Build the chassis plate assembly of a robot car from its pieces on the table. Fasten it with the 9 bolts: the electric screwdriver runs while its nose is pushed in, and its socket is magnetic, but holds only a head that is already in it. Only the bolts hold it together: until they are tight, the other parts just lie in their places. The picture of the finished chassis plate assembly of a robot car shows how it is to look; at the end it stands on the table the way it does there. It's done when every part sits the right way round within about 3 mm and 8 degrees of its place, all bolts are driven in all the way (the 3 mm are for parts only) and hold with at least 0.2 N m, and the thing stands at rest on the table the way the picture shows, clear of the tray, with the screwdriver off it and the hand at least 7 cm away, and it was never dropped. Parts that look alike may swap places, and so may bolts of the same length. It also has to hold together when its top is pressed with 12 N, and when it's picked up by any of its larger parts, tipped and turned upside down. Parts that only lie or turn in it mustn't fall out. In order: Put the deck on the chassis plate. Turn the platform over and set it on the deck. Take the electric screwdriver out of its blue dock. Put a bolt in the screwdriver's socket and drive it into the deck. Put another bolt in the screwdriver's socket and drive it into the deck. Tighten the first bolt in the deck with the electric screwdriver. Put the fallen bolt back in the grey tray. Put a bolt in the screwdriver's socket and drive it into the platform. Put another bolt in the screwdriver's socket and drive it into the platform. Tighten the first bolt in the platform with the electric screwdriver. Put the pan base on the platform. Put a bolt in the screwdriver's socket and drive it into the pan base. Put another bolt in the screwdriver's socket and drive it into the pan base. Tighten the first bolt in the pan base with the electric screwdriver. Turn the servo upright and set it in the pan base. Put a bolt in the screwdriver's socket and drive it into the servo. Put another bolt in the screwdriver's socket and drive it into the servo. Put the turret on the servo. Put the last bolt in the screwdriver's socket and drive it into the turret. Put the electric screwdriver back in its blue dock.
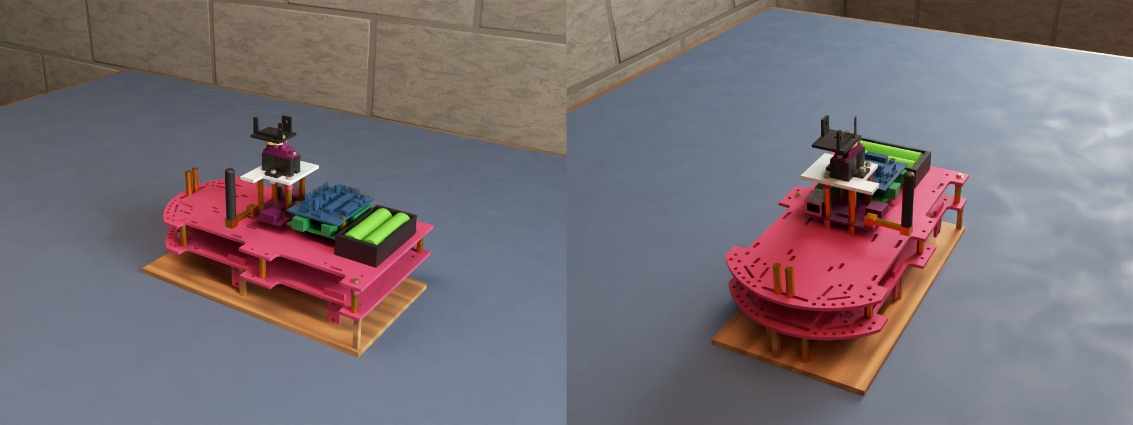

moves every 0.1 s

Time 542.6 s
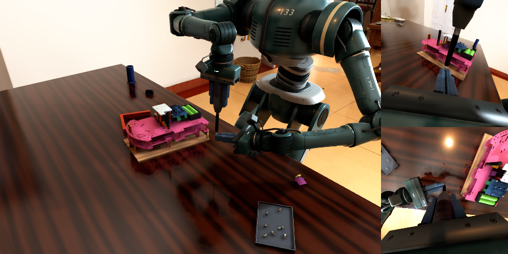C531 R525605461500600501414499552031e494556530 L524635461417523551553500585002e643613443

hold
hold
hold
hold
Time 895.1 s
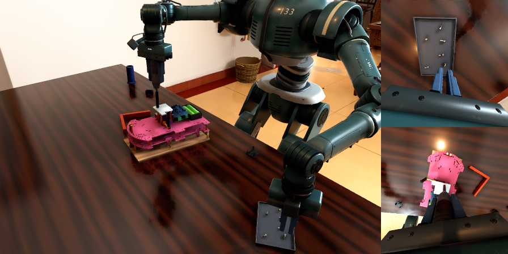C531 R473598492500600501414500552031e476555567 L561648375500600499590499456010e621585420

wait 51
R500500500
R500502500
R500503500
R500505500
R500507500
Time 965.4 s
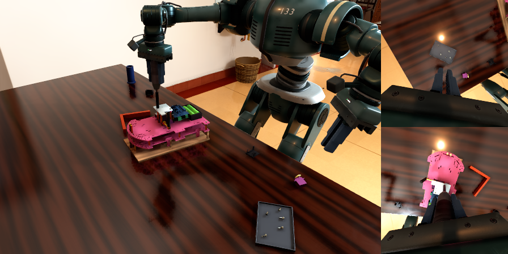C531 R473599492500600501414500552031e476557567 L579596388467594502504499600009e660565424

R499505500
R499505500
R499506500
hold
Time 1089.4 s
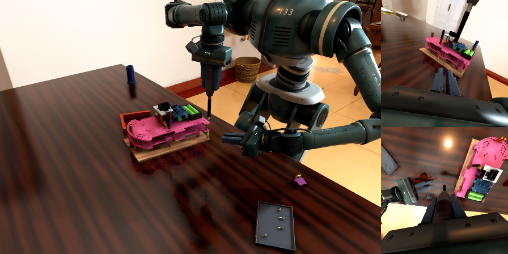C531 R516591468500600501415500552031e489550537 L530634456418527550549488586009e649606439

R459481530 L513506477519490473500
R457488531 L511507478520488472500
R455494532 L510506478519486472500
R455497532 L511507478519485473500
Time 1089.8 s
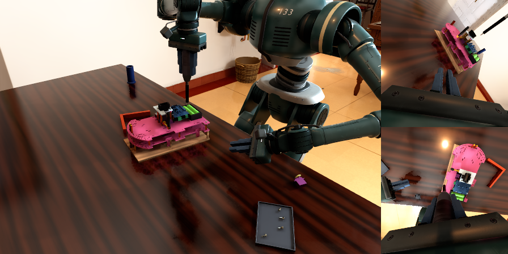C531 R498586481500600501415500552031e480547553 L535636446424545547521449583009e650594430

R456498532 L511507478518483473500
R460500529 L511507478517480473500
R465502525 L511506477516478474500
R476506517 L511506477515477476500
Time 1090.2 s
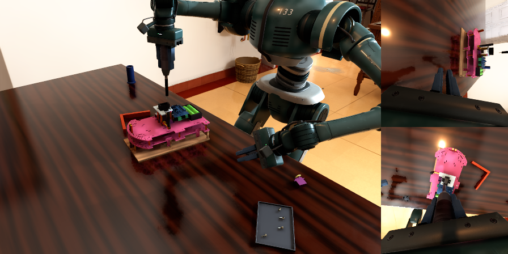C531 R480586494501600501415500552031e476549567 L540639436433562540475430566009e649585425

R488511508 L512507477514476476500
R497510502 L512507477513475476500
R500504500 L511506477512474477500
R501500500 L511505477512473478500
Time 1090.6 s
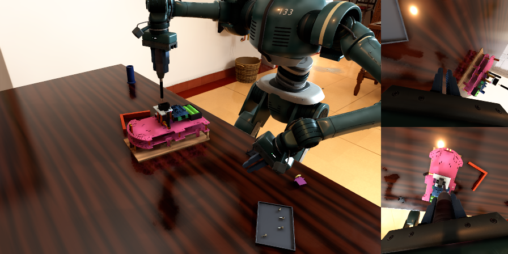C531 R477590496500600501415500552031e475550570 L545641426444577531431436535009e647581423

L512505477511473478500
L512505478510472478500
L512506478508471479500
R500499500 L512506478507470480500
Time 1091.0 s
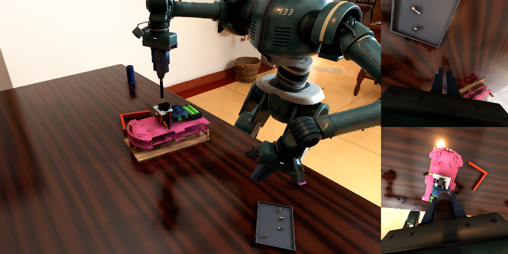C531 R477590496500600501415500552031e475551570 L550644417460589523408460493009e643580421

L512505478506470481500
L512505478504469482500
L512505477502468483500
L513504477500467484500
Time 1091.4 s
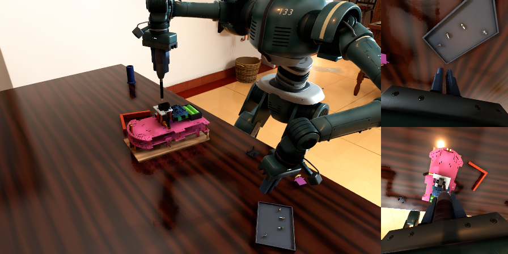C531 R477590496500600501415500552031e475551570 L555646407476596514415487449009e639580420

L513504477499467484500
L512504478498468485500
L511504480496470487500
L509503484496475491500
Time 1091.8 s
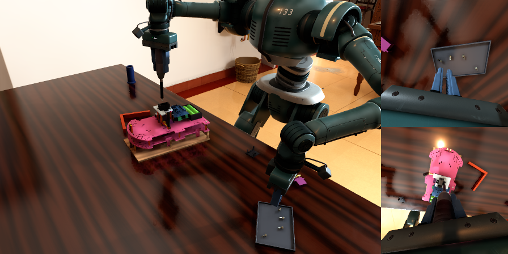C531 R477590496500600501415500552031e475551570 L560648397493600504447500415009e634581419

L506502488497482494500
L503500493498490496500
L501500497499496498500
hold
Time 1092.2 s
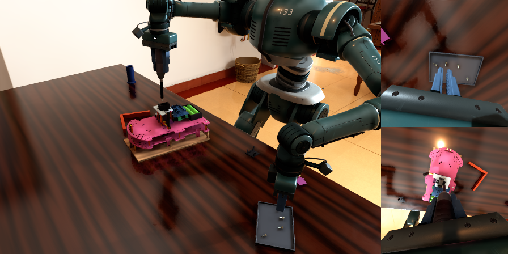C531 R477590496500600501415500552031e475551570 L562648394500600500463500407009e632581419

hold
L500500501
hold
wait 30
R500500500
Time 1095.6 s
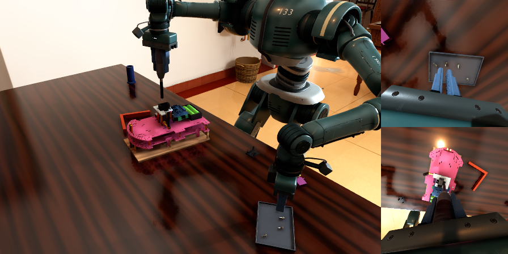C531 R477590496500600501415500552031e475551570 L562648394499600500463500407009e632581419

R500503500
R500505499
R500506499
R500507500
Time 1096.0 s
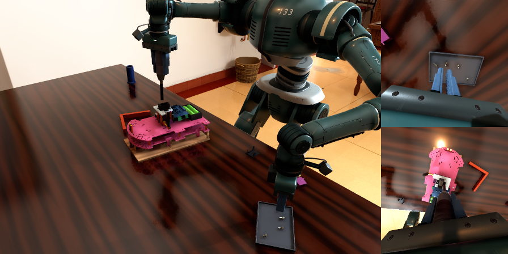C531 R477592495500600501415500552031e475552570 L562648394499600500463500407009e632581419

R500507500
R500505500
R500503500
R500502500
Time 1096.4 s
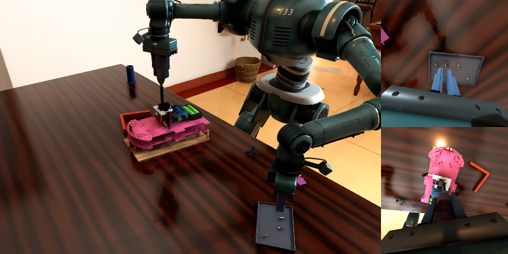C531 R477595495500600501415500552031e475553570 L562648394499600500463500407009e632581419

R500501500
R500501500
hold
R500501500
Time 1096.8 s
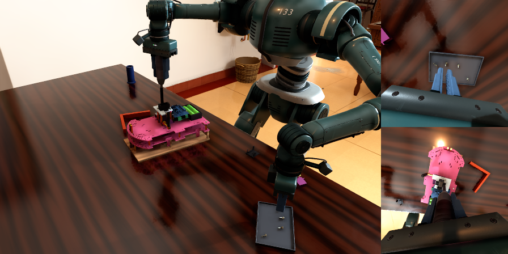C531 R477595495500600501415500552031e475553570 L562648394499600500463500407009e632581419

R500501500
R500501501
R501501501
R501501500
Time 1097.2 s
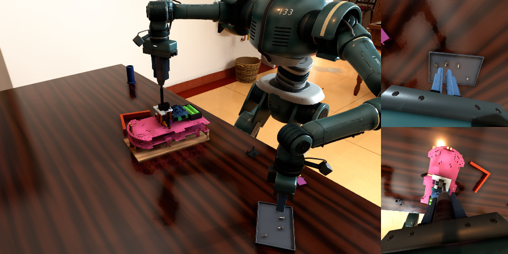C531 R477596496500600501415500552031e475554570 L562648394499600500463500407009e632581419

R500501500
hold
R500501500
R500501500
R500502500
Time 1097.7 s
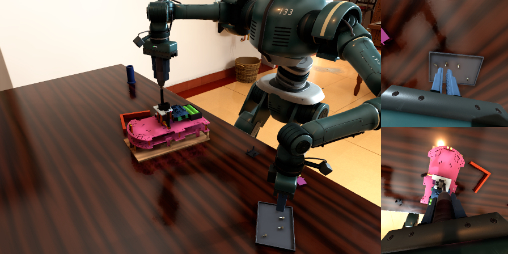C531 R477597496500600501415500552031e475554570 L562648394499600500463500407009e632581419

hold
R500501500
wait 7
Re500513498
Le500496499
hold
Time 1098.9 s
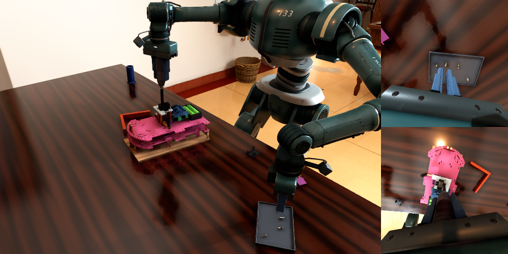C531 R477597496500600501415500552031e475557570 L562648394500600500463500407009e632581419

hold
hold
hold
hold
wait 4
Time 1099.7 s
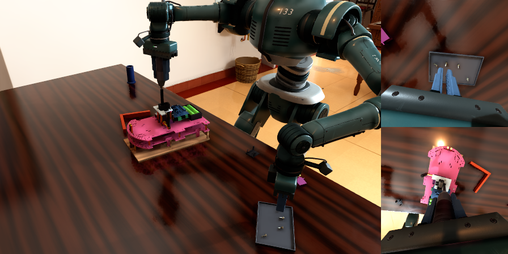C531 R477597496500600501415500552031e475556570 L562648394499600500463500407009e632580419

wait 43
R500500499
hold
hold
R499500499
hold
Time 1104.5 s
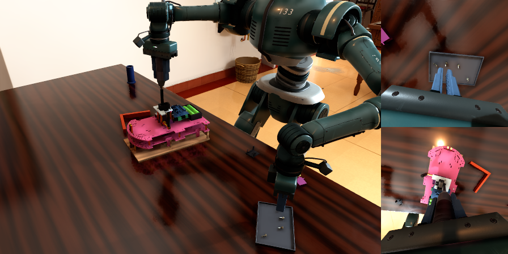C531 R477597495500600501415500552031e475556570 L562648394499600500463500407009e632580419

hold
R500499500
hold
hold
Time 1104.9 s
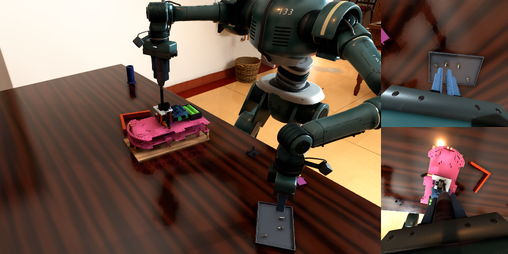C531 R477597495501600501415500552031e475556570 L562648394499600500463500407009e632580419

hold
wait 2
Re500506499
hold
hold
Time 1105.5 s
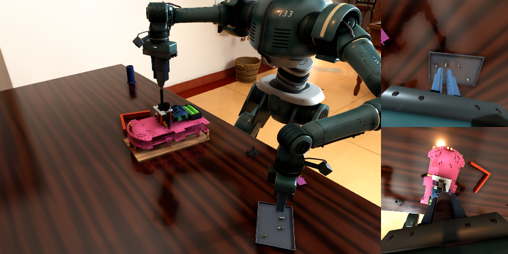C531 R477597495500600501415500552031e475558569 L562648394500600500463500407009e632581419

hold
hold
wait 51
R500501500
R501503500
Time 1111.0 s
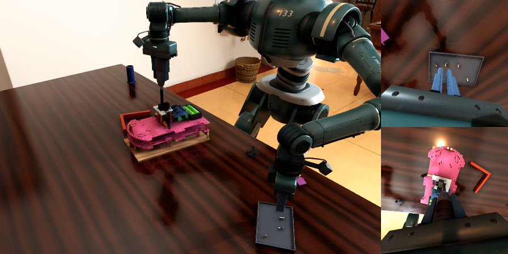C531 R477597495500600501415500552031e475558569 L562648394499600500463500407009e632581419

R501504500
R500506500
R500506500
hold
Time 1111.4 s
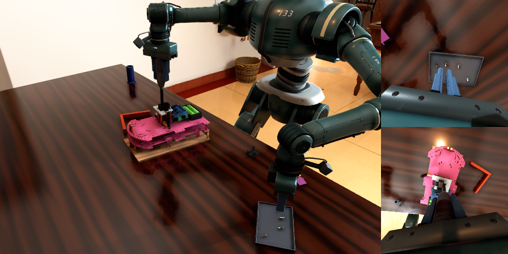C531 R477598495500600501415500552031e475558569 L562648394499600500463500407009e632581419

hold
hold
hold
hold
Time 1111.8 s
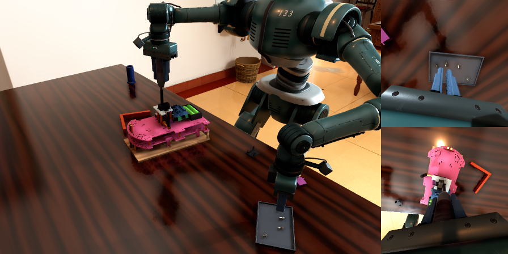C531 R477598495500600501415500552031e475558569 L562648394499600500463500407009e632581419

hold
hold
hold
hold
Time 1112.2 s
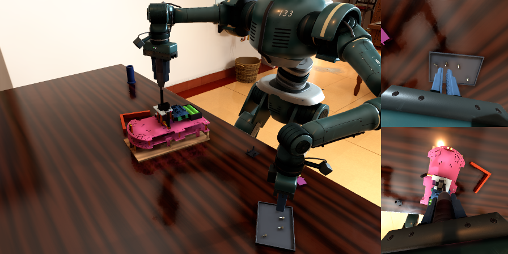C531 R477598495500600501415500552031e475558569 L562648394499600500463500407009e632581419

hold
hold
hold
hold
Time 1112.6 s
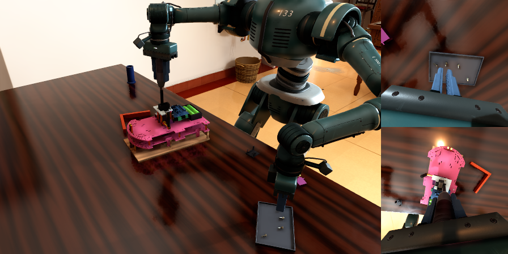C531 R477598495500600501415500552031e475558569 L562648394499600500463500407009e632581419

hold
hold
hold
hold
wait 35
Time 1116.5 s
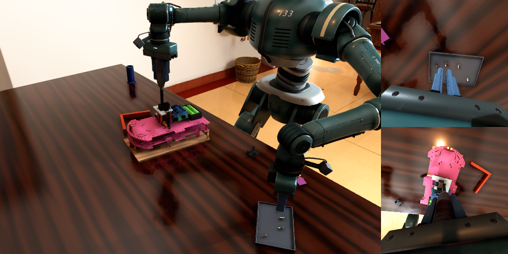C531 R477598495500600501415500552031e475558569 L562648394499600500463500407009e632581419

hold
hold
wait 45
R500501500 L500504500
R500496500 L499512499
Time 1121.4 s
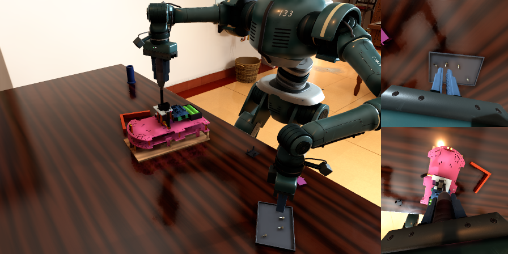C531 R477597495500600501415500552031e475558569 L562649394499600500463500407009e632581419

R501488500 L498518499
R502478499e501482498 L499518499
R508472495 L500515500
R521473486e505475484 L500510500
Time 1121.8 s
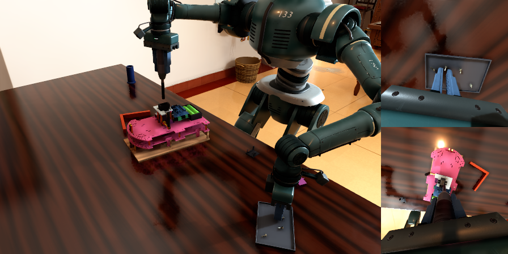C531 R480589494500600501415500553031e476553568 L562656394500600500463500407009e630585419

R533478477e508473476 L500505500
R540484471 L500502500
R542490470 L500501500500500500491
R542494470
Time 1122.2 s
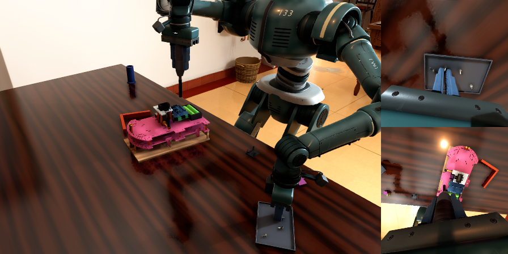C531 R497583481500600501415500552031e480544556 L561657393499600500463500407003e629584420

R542500471
R541508471
R539517472
R534525475
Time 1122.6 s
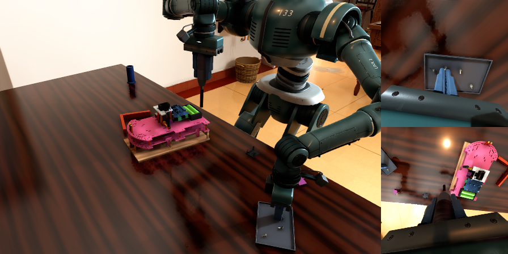C531 R514588469500600501415500552031e487545541 L561657393499600500463500407002e629584419

R529528479
R524526483
R519521487
R513514492
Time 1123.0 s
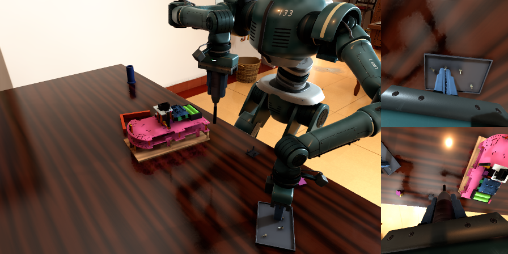C531 R524598462500600501415500552031e493550532 L561657394499600500463500407002e629584419

R507508496
R503503498
hold
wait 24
L500498500
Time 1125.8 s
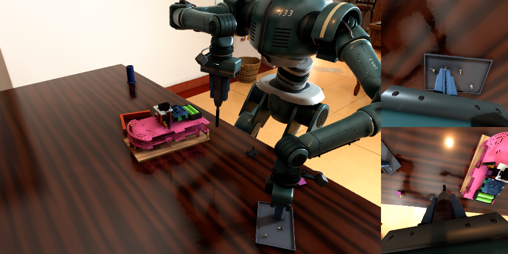C531 R525600462500600501415500552031e494551531 L561657394499600500463500407002e629584419

L500489500
L499479501500502501500
L496473507502511505500
L493475514503521508500
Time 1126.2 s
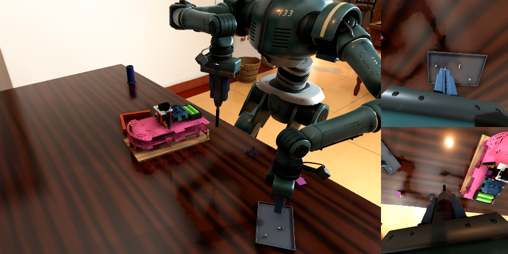C531 R525600462500600501415500552031e494551531 L561650395497600501457500410002e632582419

L490484520504529511500
L488493523504532513500
L488498524503533515500
L488498524501533516500
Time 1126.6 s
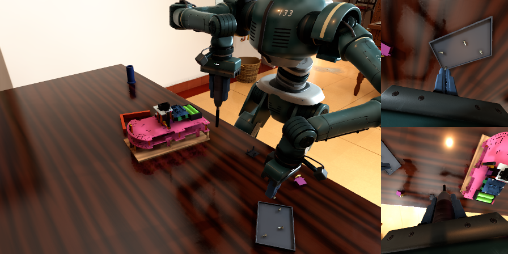C531 R525600462500600501415500552031e494551531 L556645404481597511422492438002e637580419

L488497523499533517500
L488497523497533518500
L488497522495532519500
L488497523494530520500
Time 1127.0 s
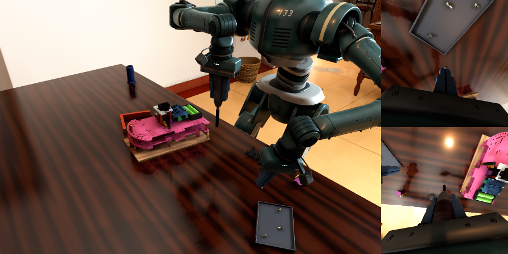C531 R525600462500600501415500552031e494551531 L551644414464591521407467482002e642581421

L488496523492529521500
L488496523491529521500
L488496523490529522500
L488496523489528522500
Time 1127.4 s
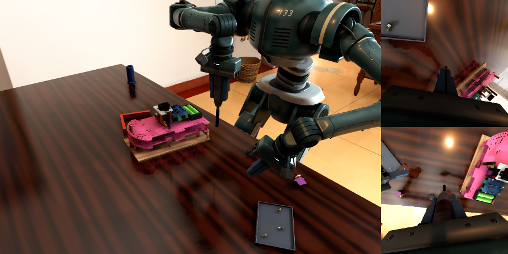C531 R525600462500600501415500552031e494551531 L546642424448580529424441526002e646582422

L489496523488527523500
L489496524487526524500
L489496523486525524500
L489495523486524525500
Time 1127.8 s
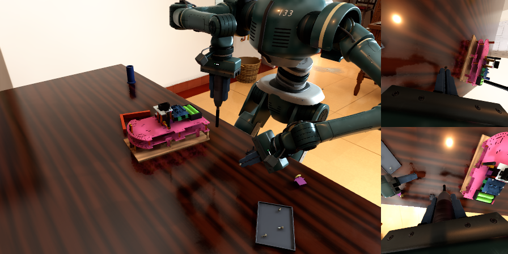C531 R525600462500600501415500552031e494551531 L541641434435566538464429561002e648585425

L489495523485522525500
L490495523483520526500
L490495523482519527500
L490496523481517528500
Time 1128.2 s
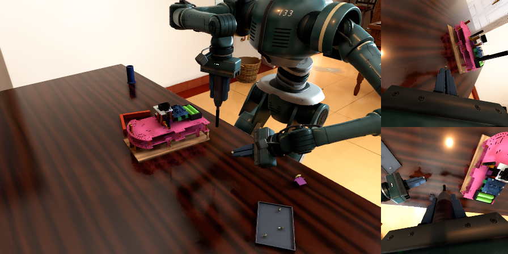C531 R525600462500600501415500552031e494551531 L537639444426549546512443581002e649593428

L489496523481515529500
L490495522481514528500
L490495521481511527500
L488495520482508524500
